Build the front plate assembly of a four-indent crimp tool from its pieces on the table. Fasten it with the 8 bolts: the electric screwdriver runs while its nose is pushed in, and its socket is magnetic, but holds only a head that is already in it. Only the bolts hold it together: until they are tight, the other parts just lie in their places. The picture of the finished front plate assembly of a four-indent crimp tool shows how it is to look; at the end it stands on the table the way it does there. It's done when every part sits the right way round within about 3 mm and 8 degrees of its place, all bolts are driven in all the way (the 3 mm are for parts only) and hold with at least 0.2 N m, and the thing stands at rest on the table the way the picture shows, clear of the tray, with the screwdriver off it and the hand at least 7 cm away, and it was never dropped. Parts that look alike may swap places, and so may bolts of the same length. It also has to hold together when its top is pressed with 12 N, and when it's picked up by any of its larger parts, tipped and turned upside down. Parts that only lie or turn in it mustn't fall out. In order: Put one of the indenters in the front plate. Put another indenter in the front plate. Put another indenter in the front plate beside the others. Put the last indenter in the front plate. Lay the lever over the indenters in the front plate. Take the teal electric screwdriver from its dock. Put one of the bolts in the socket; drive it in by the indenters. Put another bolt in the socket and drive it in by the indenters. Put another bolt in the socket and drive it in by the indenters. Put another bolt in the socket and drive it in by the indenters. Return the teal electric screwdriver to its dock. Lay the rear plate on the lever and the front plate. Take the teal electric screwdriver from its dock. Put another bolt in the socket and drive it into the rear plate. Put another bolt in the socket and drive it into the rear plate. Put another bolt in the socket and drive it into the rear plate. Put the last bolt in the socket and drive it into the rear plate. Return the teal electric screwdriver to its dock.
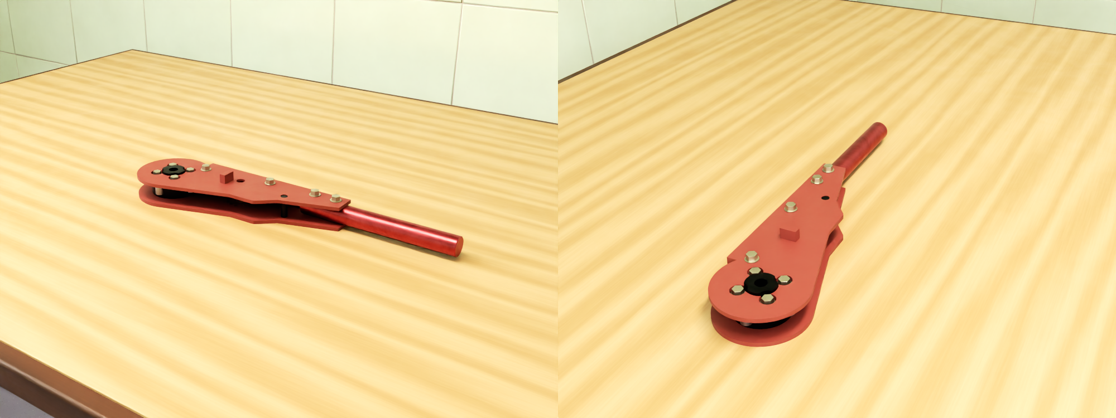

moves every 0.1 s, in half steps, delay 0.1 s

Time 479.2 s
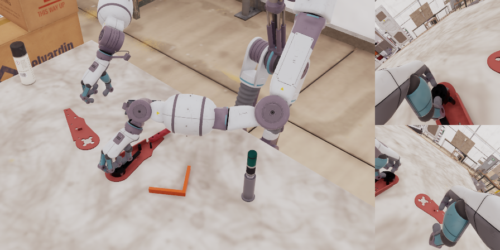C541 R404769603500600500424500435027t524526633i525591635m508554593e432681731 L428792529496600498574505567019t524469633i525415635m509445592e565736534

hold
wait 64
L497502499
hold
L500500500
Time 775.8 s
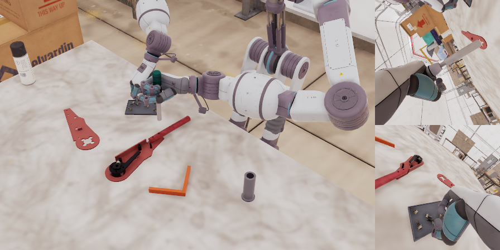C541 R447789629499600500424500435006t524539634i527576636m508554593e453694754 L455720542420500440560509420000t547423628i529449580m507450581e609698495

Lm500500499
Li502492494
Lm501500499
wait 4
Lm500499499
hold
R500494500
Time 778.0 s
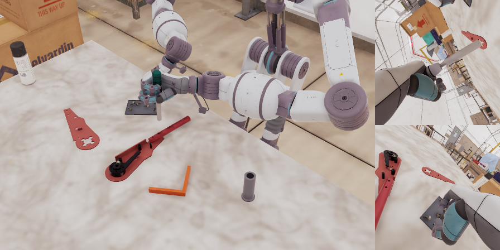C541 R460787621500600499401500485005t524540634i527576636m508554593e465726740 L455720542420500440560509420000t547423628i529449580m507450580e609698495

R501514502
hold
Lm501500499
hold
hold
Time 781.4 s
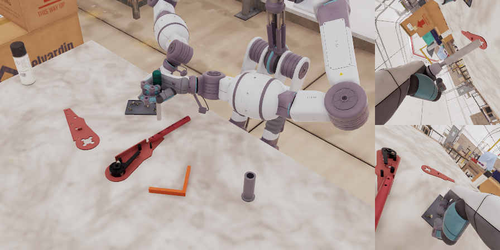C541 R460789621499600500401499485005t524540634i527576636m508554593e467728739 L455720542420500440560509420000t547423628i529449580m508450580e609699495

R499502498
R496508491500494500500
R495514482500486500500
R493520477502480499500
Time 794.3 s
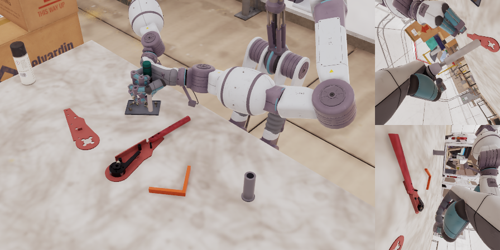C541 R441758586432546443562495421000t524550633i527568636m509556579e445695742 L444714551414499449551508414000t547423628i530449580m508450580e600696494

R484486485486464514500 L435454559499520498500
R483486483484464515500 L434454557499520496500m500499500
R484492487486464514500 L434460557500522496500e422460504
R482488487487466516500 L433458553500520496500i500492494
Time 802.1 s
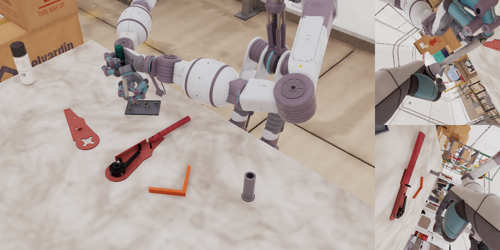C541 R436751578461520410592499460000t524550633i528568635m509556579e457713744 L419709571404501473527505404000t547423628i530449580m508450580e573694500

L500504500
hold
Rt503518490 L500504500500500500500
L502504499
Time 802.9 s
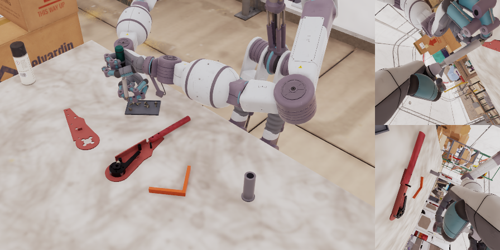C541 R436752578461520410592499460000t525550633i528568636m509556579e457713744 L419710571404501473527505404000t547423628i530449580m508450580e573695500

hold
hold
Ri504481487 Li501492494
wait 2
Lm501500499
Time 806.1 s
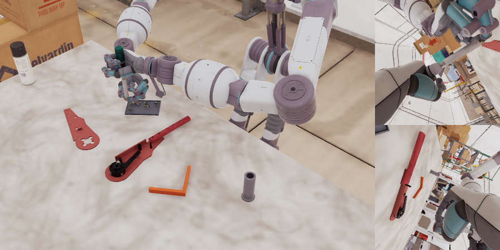C541 R436752578461520410592499460000t525550633i527568636m509556579e457714744 L418711571404502473527506404000t547423628i530449580m507450580e573696500

L500504500
hold
hold
L502506499m501499499
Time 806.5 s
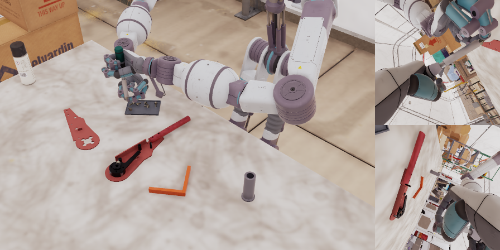C541 R436752578461520410592499460000t526550633i527568636m509556579e457714744 L418711571404501473527506404000t547423628i530449580m507450580e573696500

hold
Ri504481486
hold
L501506502
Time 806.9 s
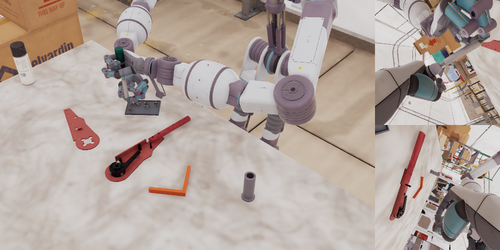C541 R436752578461520410592499460000t526550633i528568636m509556579e457714744 L418711571404501473527505404000t547423628i530449580m508450580e573696500

Lm500500499
hold
L500504500
hold
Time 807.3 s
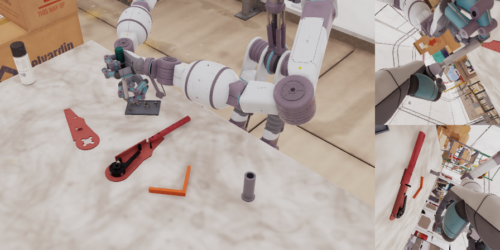C541 R436752578461520410592499460000t526550633i528568636m509556579e457714744 L418711571404501473527505404000t547423628i530449580m508450580e573696500

hold
L500506500
hold
Lm499500499
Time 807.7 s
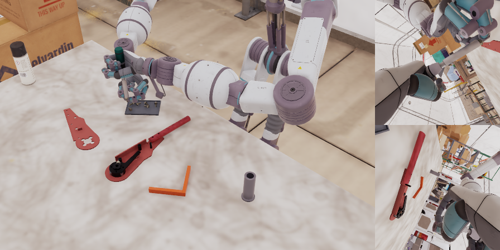C541 R436752578461520410592499460000t526550633i528568636m509556579e457714744 L418711571404502473527506404000t547423628i530449580m508450580e573696500

hold
Rt500517490
L501504502
hold
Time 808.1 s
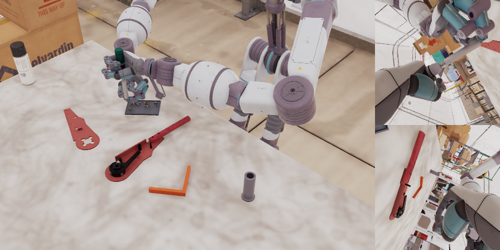C541 R436751578461520410592499460000t526550633i528568636m509556579e457714744 L418712571404501473527505404000t547423628i530449580m507450580e573697501

hold
hold
Lm501500499
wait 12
Lm499499499
hold
hold
hold
hold
hold
Lm501500500
hold
hold
Lm500500499
hold
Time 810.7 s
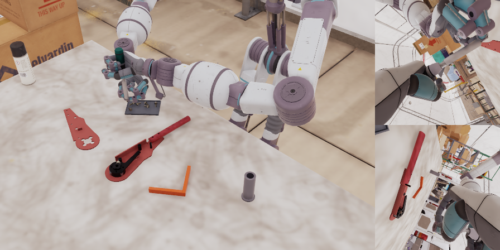C541 R436752578461519410592499460000t526550633i528568636m509556579e457714744 L418712571404501473527505404000t547423628i530449580m508450580e573697501

hold
Rt499517491
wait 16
Lm500499498
hold
hold
hold
hold
hold
hold
Rt499516491 Lm499500499
Rt499508496i501490494
Rt500499500i500499500 L502498499
Ri500501500
Rt500499500
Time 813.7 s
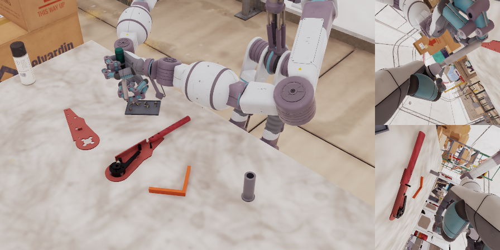C541 R436751578461519410592499460000t526549634i528568636m509556579e457714744 L418712571404501473527505404000t547423628i530449580m507450580e573697501

Ri500502500 Lm501500500
Rt499498500
R500502500t499494500i500505500m500500501
Rt498490500i499509499m500499506
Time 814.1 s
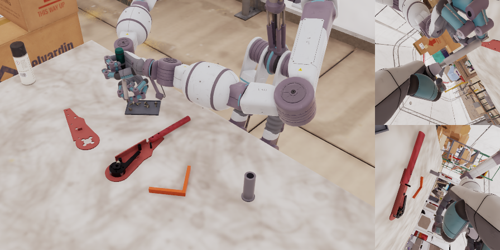C541 R436751578461520410592499460000t526546634i528571636m509556579e457713744 L418712571404500473527505404000t547423628i530449580m508450580e574698501

Rt498490500m500500507
Rt499496499i499503499m500500507
Rm500500507
Rt500502500i500499500m500499506 Lm500500499
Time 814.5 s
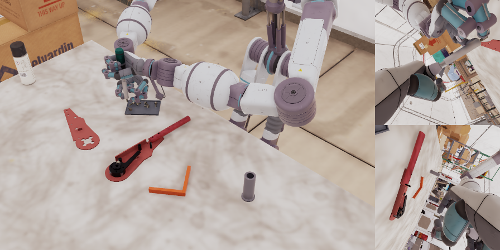C541 R436752578461520410592499460008t524538633i527578635m509555588e457713744 L418712571404500473527505404000t547423628i530449580m508450580e574699501

Rm500499505
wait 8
Lm499499498
hold
hold
hold
hold
hold
Lm501500499
hold
hold
hold
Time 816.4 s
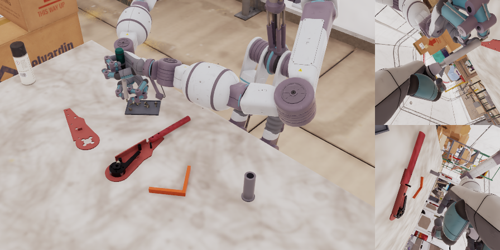C541 R436752578461520410592499460006t524540633i527577635m509554593e457713744 L418712571404500473527505404000t547423628i530449580m508450580e574699501

hold
hold
hold
hold
hold
hold
hold
Lm499499500
hold
hold
Lm500500499
hold
hold
hold
hold
hold
Lm501500499
hold
hold
hold
hold
hold
hold
Lm499500499
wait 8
Lm501499499
hold
hold
R504498509 L500490500i500493493
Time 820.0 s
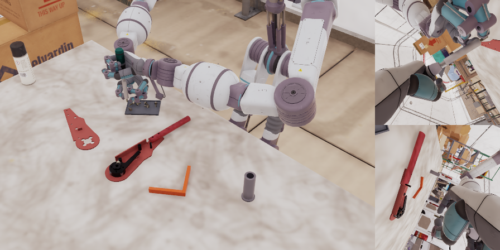C541 R436752578461520410592499460006t524540633i527577635m509554593e457713744 L418712571404500473527505404000t547423628i530449580m508450580e574699501

R510496522500498500500 L500476500
R516496537504494499500 L496476484
R520500546512490498500 L492490462
R516506543521484499500e470436518 L488514434m499500499
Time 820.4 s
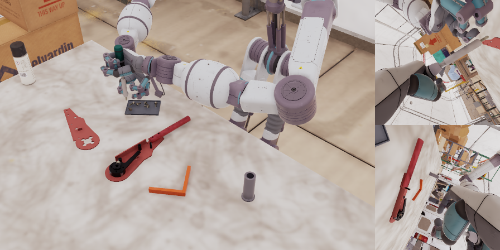C541 R439751585465523409593500464006t524540633i527577635m509554593e457707749 L418708568404500472527505404000t547423628i529449580m508450580e574696500

R512514532525478497500 L484532418i501492494
R507520523528474496500 L482550408
R502518523531472497500 L483556406
R500518523531474497500 L483556404
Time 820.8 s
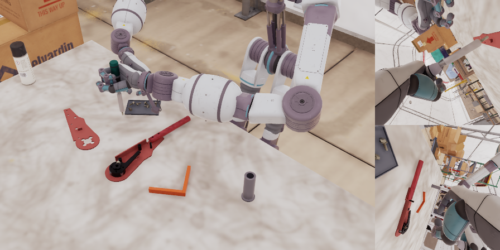C541 R441755591480540411598504480006t524540633i527577635m509554593e449696748 L414717550404500473527505404000t547423628i529449580m507450580e582713506

R505520524531474497500 L486556407i502493494e518600570
R505520524531474497500t500501499i500499500 L486554407500498500500
R504520522533474496500t500503499i500497499m500500498 L485554405
R505520519533474496500t500506498i500494498m500499496 L482552406m501500499
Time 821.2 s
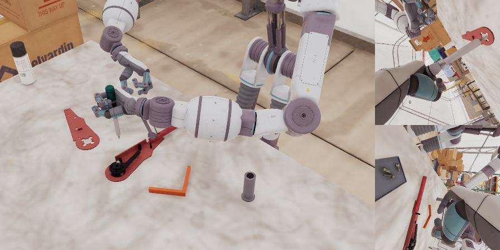C541 R443760597496558419600504498004t524541633i527576635m509554592e444693742 L412728531404500473527505404000t547423628i530449580m507450580e583730520

R505522518532474499500t500499500i500500501m500500501 L480556409
R507522519532472501500 L485556433
R508522521531472503500 L493558464
R509520522532474505500 L498550488
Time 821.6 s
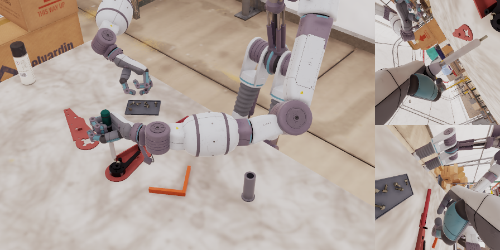C541 R444765601510574434598503518004t524541633i527576636m509554593e439695734 L409740516404499473527505404000t547423628i530449580m508450580e578735526

R511522524531474508500 L499538498
R510520522531474509500 L500520500
R512520519530474512500
R510520520530474512500 L500500500m499499499
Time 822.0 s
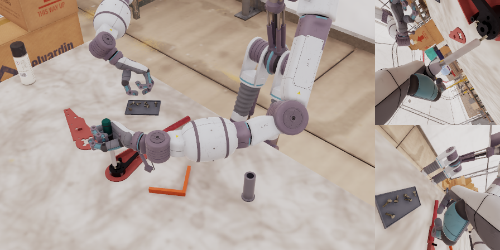C541 R446769607515587452593504536005t524540633i527576636m509554593e436697726 L409746516404499472528505404000t547423628i530449580m508450580e577738529

R512522519529474515500 Li500492494
R511522517529474515500 L501500502
R513522517529474515500
R513524517527474515500
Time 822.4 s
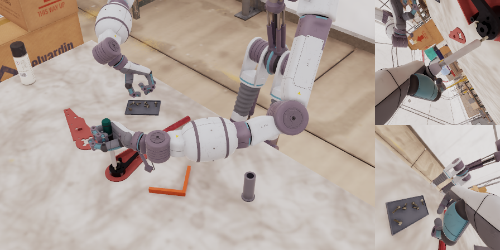C541 R448774612513595472585504553005t524540633i527576636m509554593e434700717 L409746516404500472528505404000t547423628i529448580m507450580e578738529

R513526518528474517500
R514526520528474517500
R514524520527474515500
R513532517524478512500 Lm501500499
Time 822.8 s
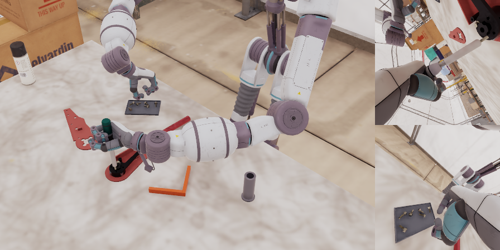C541 R451780617505599491574502568005t524540633i527576636m509554593e433703708 L409746516404500472528505404000t547423628i529448580m507450580e578738529

R511544513519482512500 Li502492494
R507546506514488508500
R503536503
R500520500
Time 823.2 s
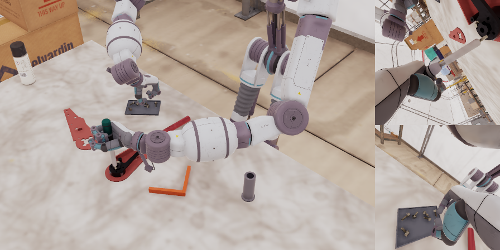C541 R452788619501600501567499574005t524540633i527576636m509554593e433707702 L409746516404500472528505404000t547423628i530448580m508450580e578738529

hold
R500502500
hold
Lm499500500
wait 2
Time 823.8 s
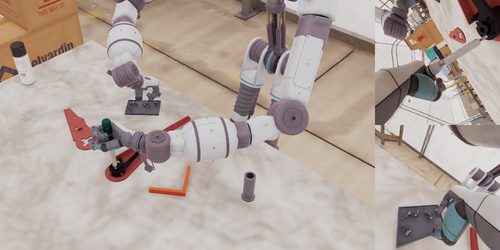C541 R452789619500600501567499574005t524540633i527576636m509554593e434708702 L409746516404500472528505404000t547423628i530448580m507450580e578738529

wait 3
Li500492494
hold
Lm501499499
hold
hold
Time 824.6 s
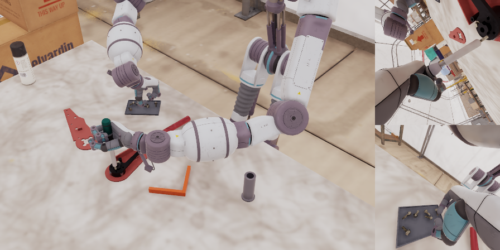C541 R452789619500600501567499574005t524540633i527576636m509554593e434708702 L409746516404500472528505404000t547423628i529448580m508450580e578738529

Lm500500499
Li502493494
hold
hold
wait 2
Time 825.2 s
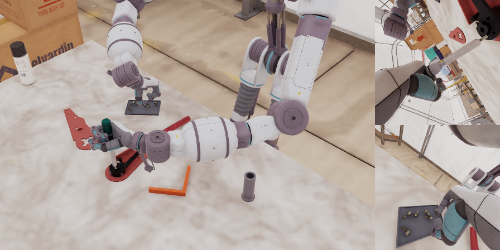C541 R452789619500600501567499574005t524540633i527576636m509554593e434708702 L409746516404500472528505404000t547423628i530448580m508450580e578738529

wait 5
Li500492494
hold
hold
Lm499500499
hold
hold
hold
hold
Li502493494m501500499
hold
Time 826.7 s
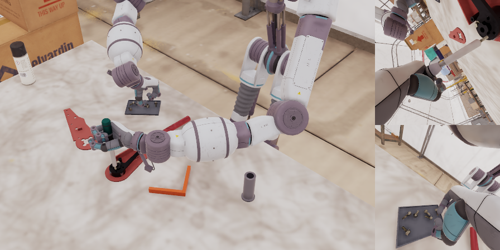C541 R452789619500600501567499574005t524540633i527576636m509554593e434708702 L409746516404500472528505404000t547423628i529448580m507450580e578738529

hold
hold
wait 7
Li500493494
hold
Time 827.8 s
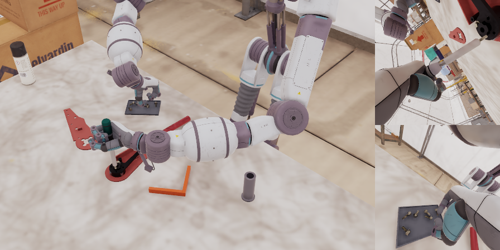C541 R452789619500600501567499574005t524540633i527576636m509554593e434708702 L409746516404500472528505404000t547423628i530448580m508450580e578738529

Lm499499499
hold
hold
hold
hold
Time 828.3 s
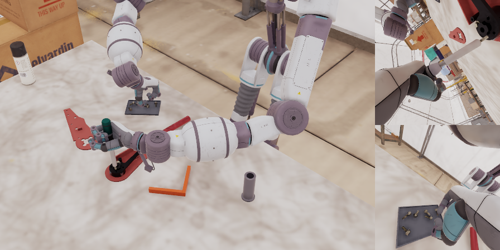C541 R452789619500600501567499574005t524540633i527576636m509554593e434708702 L409746516404500472528505404000t547423628i530448580m508450580e578738529

hold
Lm501500499
hold
hold
Li502493494
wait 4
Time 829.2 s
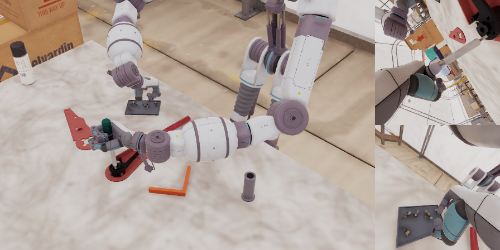C541 R452789619500600501567499574005t524540633i527576636m509554593e434708702 L409746516404500472528505404000t548423628i530449580m508450580e578738529

hold
Li500492494
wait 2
Lm499499500
hold
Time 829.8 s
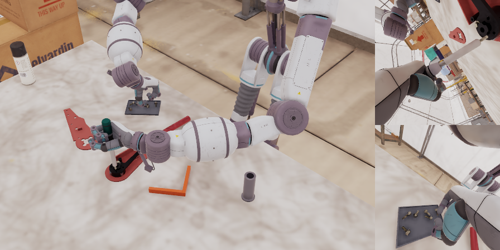C541 R452789619500600501567499574005t524540633i527576636m509554593e434708702 L409746516404500472528505404000t547423628i530448580m508450580e578738529

hold
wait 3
Li502493494m501500499
hold
hold
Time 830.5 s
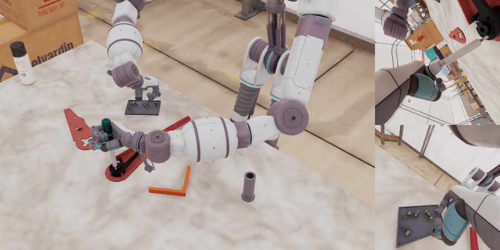C541 R452789619500600501567499574005t524540633i527576636m509554593e434708702 L409746516404500472528505404000t547423628i530448580m507450580e578738529

hold
Lm500500499
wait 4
Li500492494
hold
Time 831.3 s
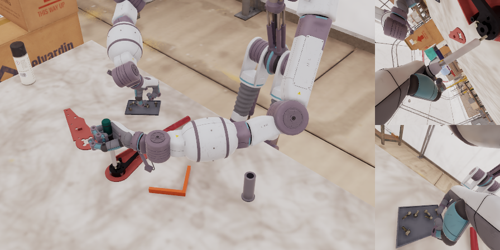C541 R452789619500600501567499574005t524540633i527576636m509554593e434708702 L409746516404500472528505404000t547423628i530448580m508450580e578738529

hold
hold
Lm499500499
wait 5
Li502493494m501499499
hold
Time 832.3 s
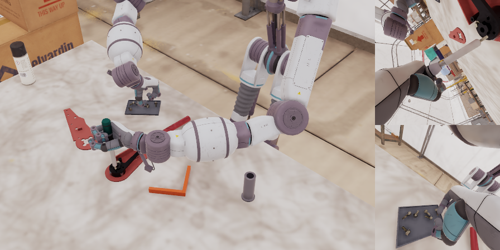C541 R452789619500600501567499574005t524540633i527576636m509554593e434708702 L409746516404500472528505404000t547423628i530448580m507450580e578738529

hold
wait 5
Li500492494
hold
hold
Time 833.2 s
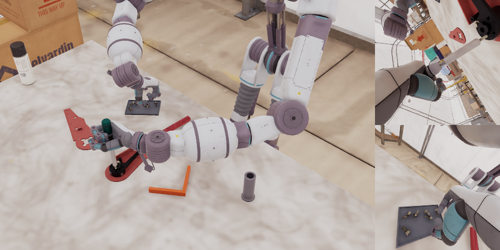C541 R452789619500600501567499574005t524540633i527576636m509554593e434708702 L409746516404500472528505404000t547423628i530448580m508450580e578738529

hold
Lm499500499
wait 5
Li502493494m501500499
hold
hold
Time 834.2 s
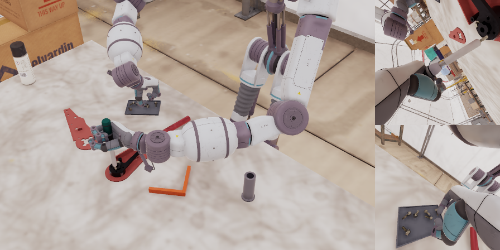C541 R452789619500600501567499574005t524540633i527576636m509554593e434708702 L409746516404500472528505404000t547423628i530448580m507450580e578738529

hold
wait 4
Li500492494
hold
hold
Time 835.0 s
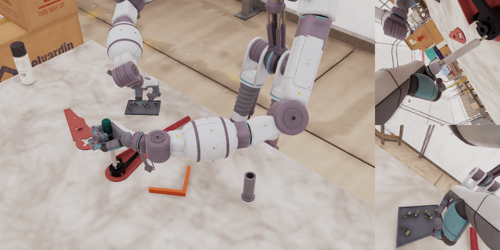C541 R452789619500600501567499574005t524540633i527576636m509554593e434708702 L409746516404500472528505404000t547423628i530448580m508450580e578738529

hold
Lm499500499
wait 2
L498502501
L497506499
L497508499
L499510498m501499499
